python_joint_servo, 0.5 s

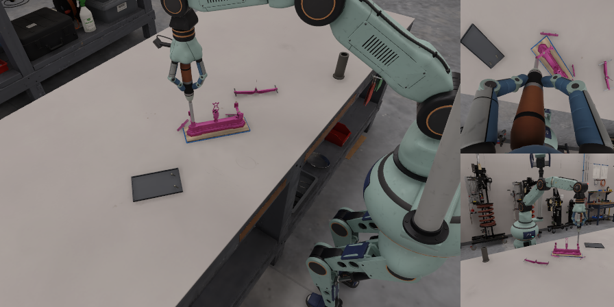R joints -16 44 53 -1 76 122, 605 173 229, -2 1 -100, -28 -96 -1, 22, tips 0 -25 145, 15 7 144, -14 6 144. Torso joints 253. Base. Camera -13 787 836, 42 -55 -73, -80 -60 -1
arm.servo_j([-0.271, 0.763, 0.924, -0.024, 1.319, 2.125])
arm.gripper.move(0.022)
arm.move_thumb(0.000, -0.025, 0.145)
arm.move_index(0.015, 0.007, 0.144)
arm.move_middle(-0.014, 0.006, 0.144)
torso.move(0.253)
base.move(0.000, 0.000, 0.000)

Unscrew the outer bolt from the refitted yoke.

arm.servo_j([-0.281, 0.776, 0.903, -0.050, 1.332, 1.251])
arm.gripper.move(0.007)
arm.move_thumb(-0.001, 0.005, 0.128)
arm.move_index(-0.007, -0.011, 0.127)
arm.move_middle(0.010, -0.015, 0.123)
